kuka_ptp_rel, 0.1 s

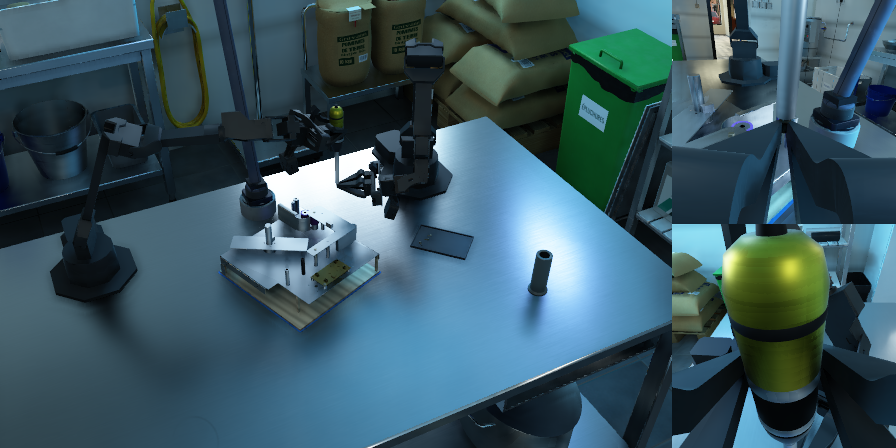R joints 70 22 66 51 33 125, 195 161 329, -12 94 -32, 99 12 1, 34. L joints 29 3 138 87 83 39, 201 163 162, -44 -89 -13, -90 44 0, 3. Camera 1635 -504 1308, -71 32 -63, 42 91 -1

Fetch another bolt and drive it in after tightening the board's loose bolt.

R: PTP_REL {A1 0.01, A2 0.00, A3 0.00, A4 0.08, A5 0.00, A6 -0.02}
R: GRIP(29.3)
L: PTP_REL {A1 0.00, A2 -0.30, A3 -0.01, A4 -0.10, A5 -0.03, A6 0.31}
L: GRIP(2.0)
